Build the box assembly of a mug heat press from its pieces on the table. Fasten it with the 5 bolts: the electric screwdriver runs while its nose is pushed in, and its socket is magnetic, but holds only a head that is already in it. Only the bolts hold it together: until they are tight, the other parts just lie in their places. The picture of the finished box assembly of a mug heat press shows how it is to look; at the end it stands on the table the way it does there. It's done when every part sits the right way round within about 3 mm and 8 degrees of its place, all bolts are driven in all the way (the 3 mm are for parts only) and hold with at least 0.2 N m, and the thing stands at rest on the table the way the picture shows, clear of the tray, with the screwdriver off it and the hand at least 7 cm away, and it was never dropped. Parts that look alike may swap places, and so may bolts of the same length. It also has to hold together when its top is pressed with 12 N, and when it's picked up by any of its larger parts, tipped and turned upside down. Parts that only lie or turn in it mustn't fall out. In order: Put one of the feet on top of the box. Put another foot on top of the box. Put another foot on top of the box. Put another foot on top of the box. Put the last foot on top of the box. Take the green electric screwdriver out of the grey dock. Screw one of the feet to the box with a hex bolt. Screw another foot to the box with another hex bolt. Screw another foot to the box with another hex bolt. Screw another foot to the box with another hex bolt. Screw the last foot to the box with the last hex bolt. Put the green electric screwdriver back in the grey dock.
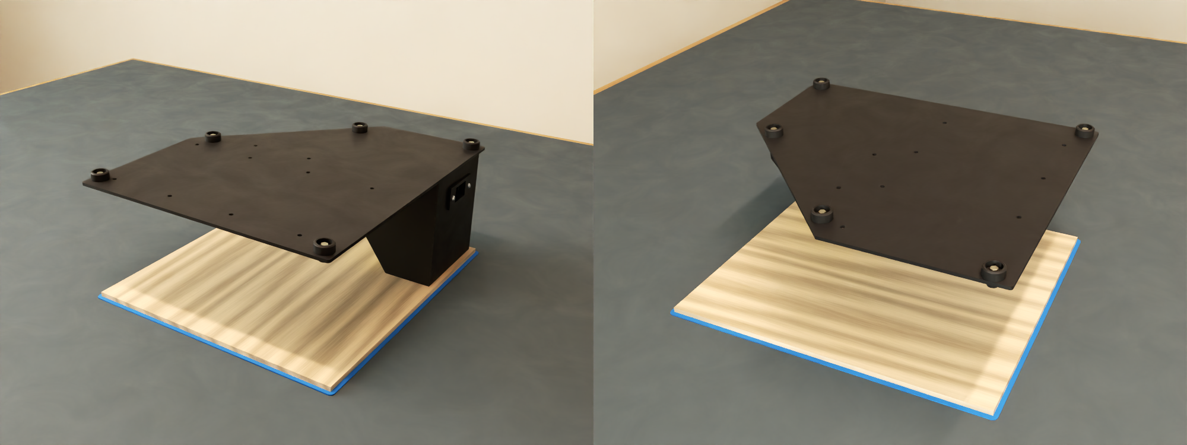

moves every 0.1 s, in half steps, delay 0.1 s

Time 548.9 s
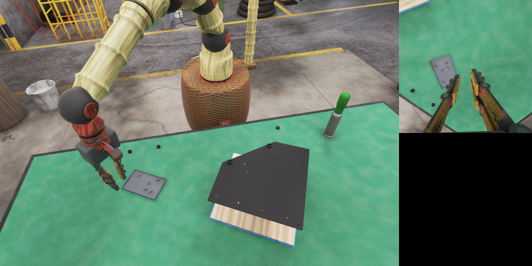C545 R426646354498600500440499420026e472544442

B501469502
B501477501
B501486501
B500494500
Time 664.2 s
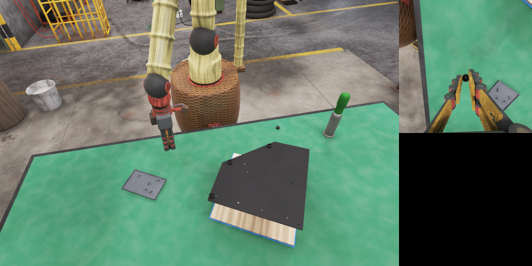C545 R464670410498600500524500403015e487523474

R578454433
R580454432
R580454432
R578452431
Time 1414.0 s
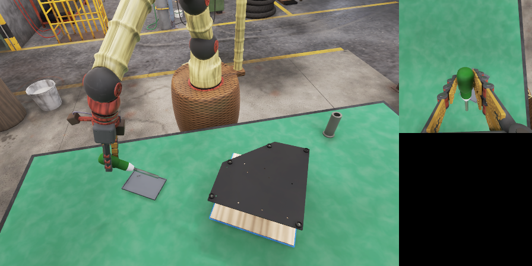C545 R418642369478598499490499599035e471529456

R416542545500510487500
R417546548500510487500
R421546548501510485500
R429546546500510487500
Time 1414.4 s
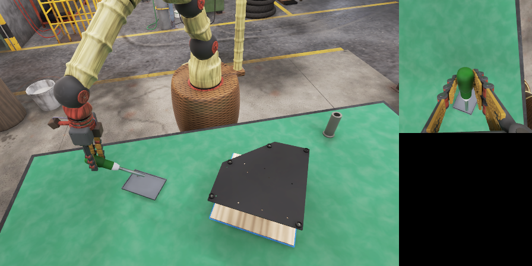C545 R400652378488599501497499600035e458535455

R441544541500508488500
R459540533499506493500
R480532521500504496500
R494524511499502497500
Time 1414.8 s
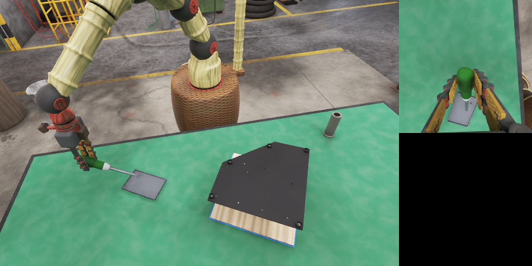C545 R389662385496600502502498600035e450541454

R503512504
R505506503
R506500501
hold
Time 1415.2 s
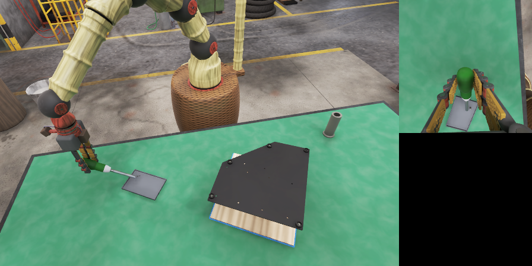C545 R389666386497600501502499600035e449542454

hold
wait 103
R505498503
R511502504
R513506505
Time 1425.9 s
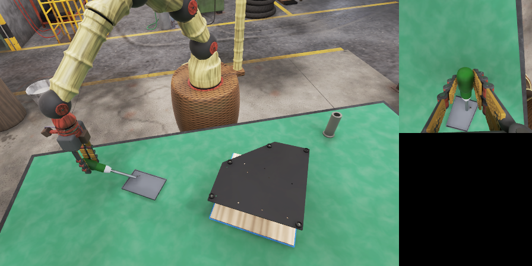C545 R389666386497600501502499600035e450542454

R509506505
R503504506
R501500510
R501496514
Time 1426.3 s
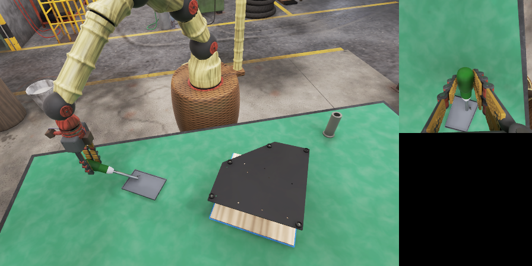C545 R391668386497600501502499600035e449542454

R503494515
R503494515
R501496514
R502496513
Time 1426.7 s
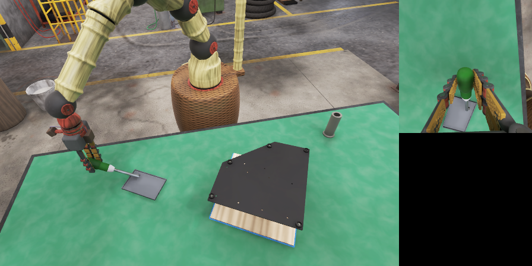C545 R391668389497600501502499600035e450541455

R501494510
hold
hold
R503490499
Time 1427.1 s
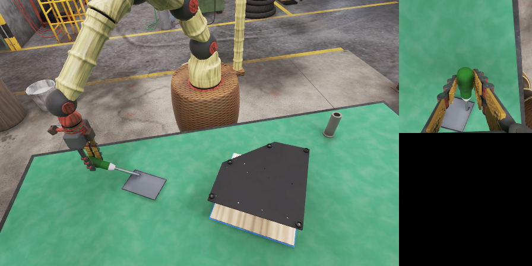C545 R391668390497600501502499600035e450540456

R501486498
R501482498
R502480501
R502484501
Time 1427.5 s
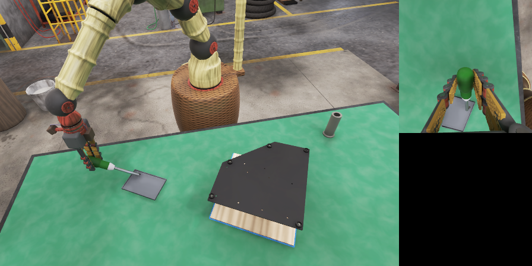C545 R391667390497600501502499600035e451540456

R501488503
hold
hold
hold
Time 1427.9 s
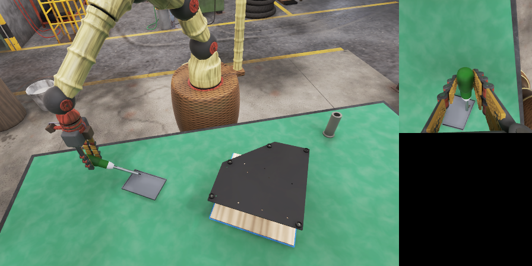C545 R391665390497600501502499600035e451539456

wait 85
R502494505503504499500
R499494511507508499500
R495494518514516499500
R493494526522526498500
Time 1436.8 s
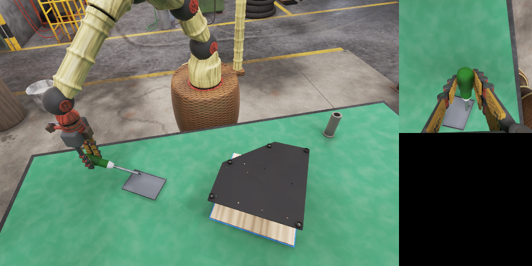C545 R390665391498600507508494599035e450541455

R491494534530534496500
R487494541533540493500
R487494545536544492500
R487494545538544493500
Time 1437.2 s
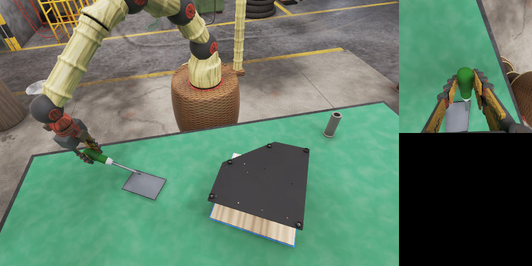C545 R387665398506596527533472590035e444548450

R490496543537542491500
R492496539535540490500
R496498532530534491500
R498498524522526494500
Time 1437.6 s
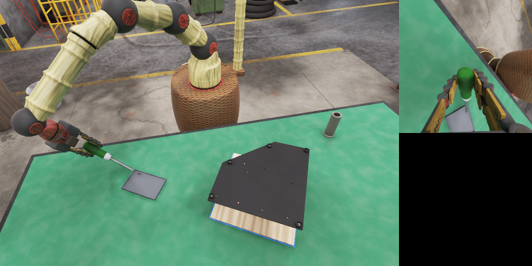C545 R385666406523586546553450568035e435560444

R503498515514516496500
R505500507506508497500
hold
R502498501
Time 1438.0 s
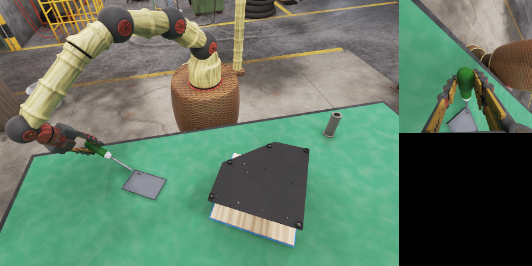C545 R385667408528582549557444561035e433564443

hold
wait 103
R506498501
R514502499
R521504495
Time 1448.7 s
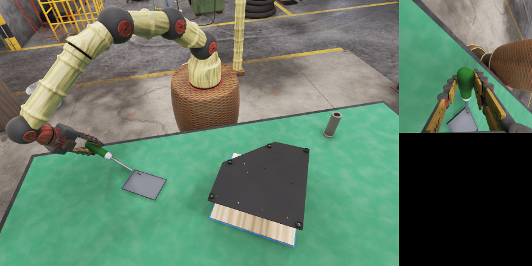C545 R386668407528583549557445561035e433564443

R523504495
R521504495
R517504498
R515500497
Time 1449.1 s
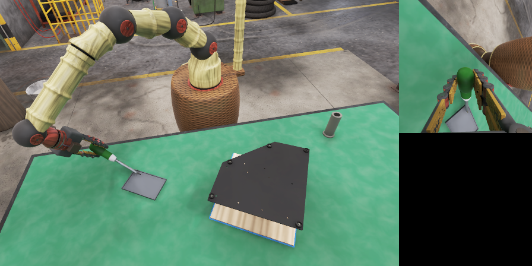C545 R390670406528582549557444561035e435564442

R515498497
R516498495
R519498494
R522498494
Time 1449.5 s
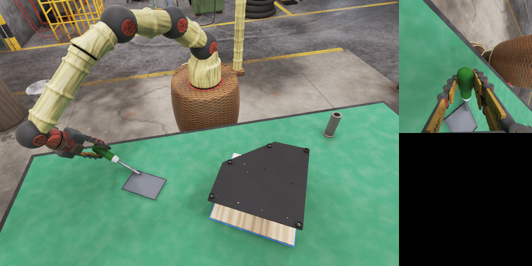C545 R393670405529582549556444561035e436564441

R524496493
R526496494
R526496494
R523498495
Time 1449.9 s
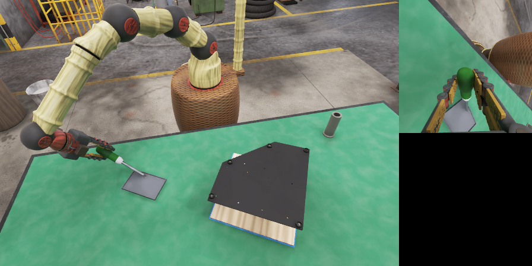C545 R398670403529582549556444561035e438562440

R523498495
R524498493
R526496494
R524496493
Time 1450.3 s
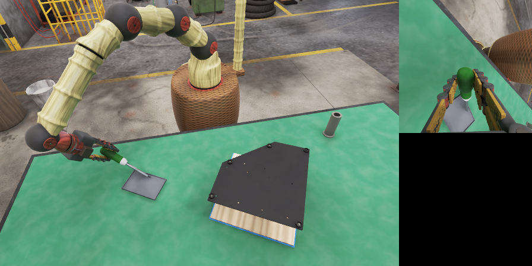C545 R402670401529582549556444561035e441561439

R524496493
R523496492
R524496493
R523496495
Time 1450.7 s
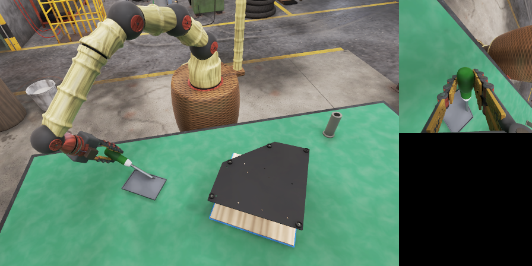C545 R407670399529582549556444561035e443560438

R523496495
R523496495
R523496495
R523496495
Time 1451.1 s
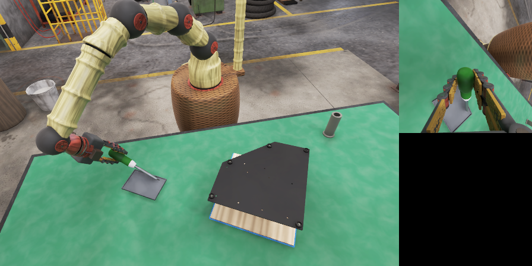C545 R412670397529582549556444561035e446559438

R521496495
R516496495
R514496496
R513496498501502503500
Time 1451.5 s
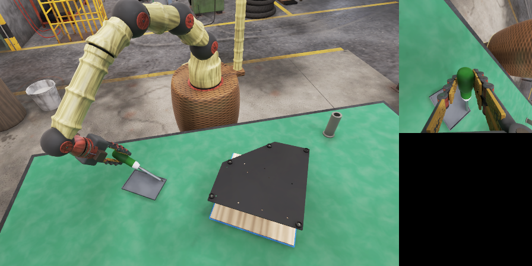C545 R415670396529582549556444561035e447558437

R511496501502502501500
R506496501507504499500
R504496500511506497500
R504496500504502500500
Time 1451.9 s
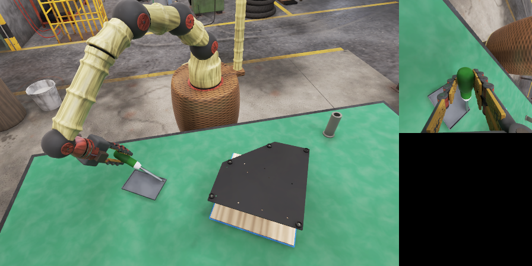C545 R416670396531580551557441557035e447561435

R506496501494496503500
R507494504481490510500
R505492503475486512500
R506492501479488509500
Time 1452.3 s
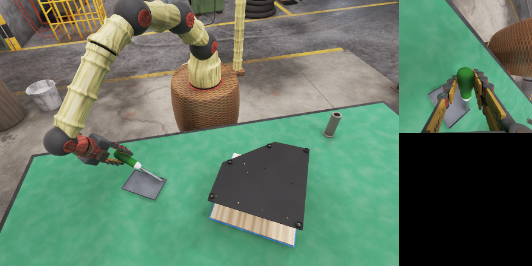C545 R416669396524586545556450566035e450554439

R504492500489492503500
R497494501496496500500
R494492503
R486488508
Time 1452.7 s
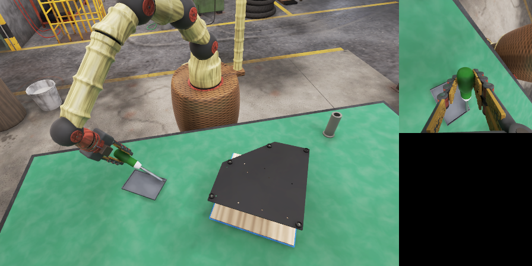C545 R416669396522589541555454570035e452551441

R481484510
R480484512
R484488509
R490492506
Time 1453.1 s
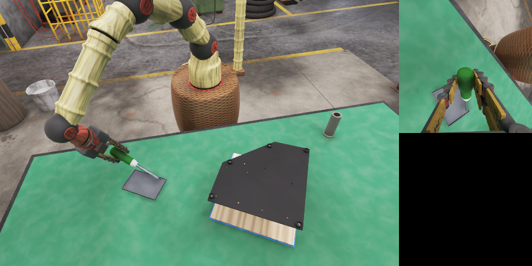C545 R412667397522589541555454570035e450550443

hold
hold
hold
hold
hold
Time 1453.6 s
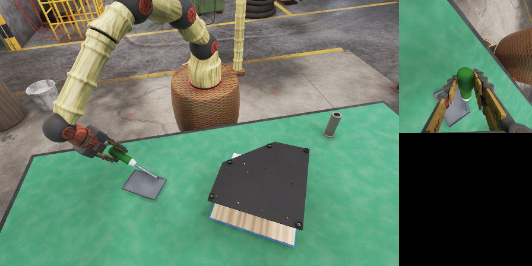C545 R411667397522589541555454570035e450550443

hold
hold
hold
hold
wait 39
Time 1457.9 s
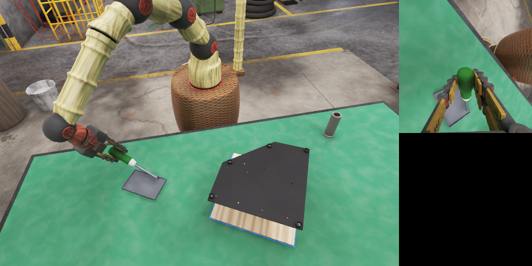C545 R411667397522589541555454570035e450550443

hold
hold
hold
hold
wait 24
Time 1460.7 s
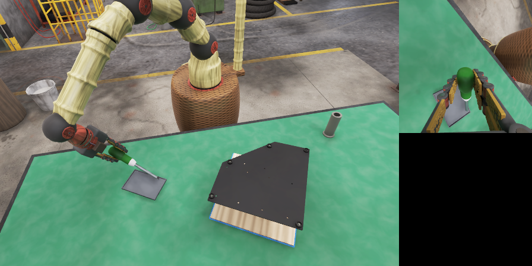C545 R411667397522589541555454570035e450550443

hold
hold
hold
hold
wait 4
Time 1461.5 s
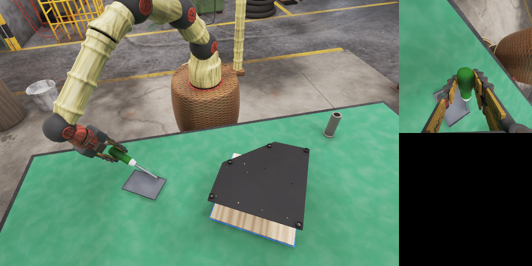C545 R411667397522589541555454570035e450550443

hold
hold
hold
hold
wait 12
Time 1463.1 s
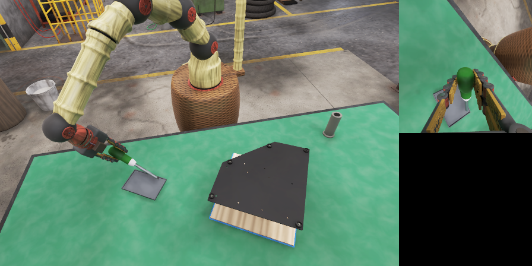C545 R411667397522589541555454570035e450550443

hold
hold
hold
hold
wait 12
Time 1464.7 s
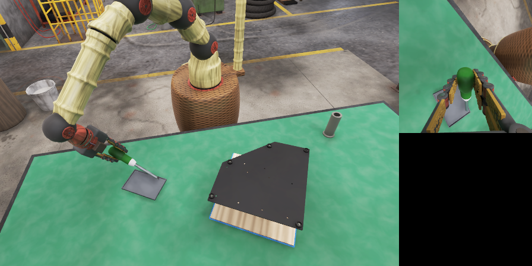C545 R411667397522589541555454570035e450550443

hold
hold
hold
hold
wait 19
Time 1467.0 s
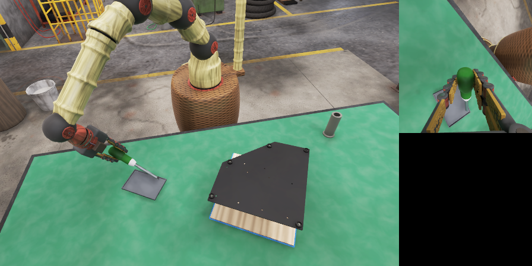C545 R411667397522589541555454570035e450550443

hold
hold
hold
hold
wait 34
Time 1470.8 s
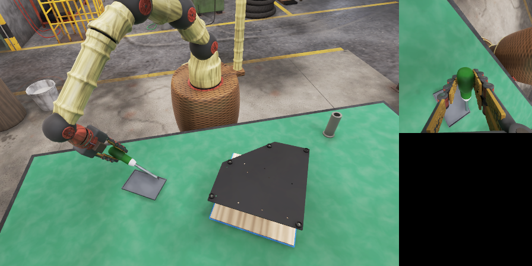C545 R411667397522589541555454570035e450550443

hold
hold
hold
hold
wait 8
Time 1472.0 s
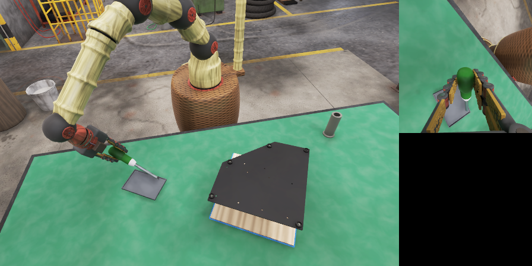C545 R411667397522589541555454570035e450550443

hold
hold
hold
hold
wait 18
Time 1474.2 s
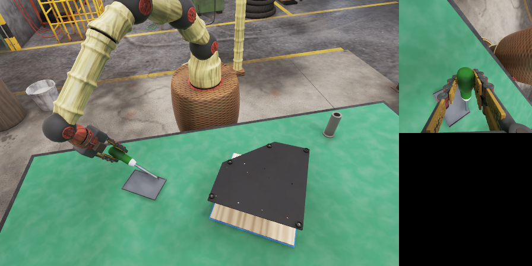C545 R411667397522589541555454570035e450550443

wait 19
R504488502
R506482501499498502500
R517468498498496504500
R533456493499492506500
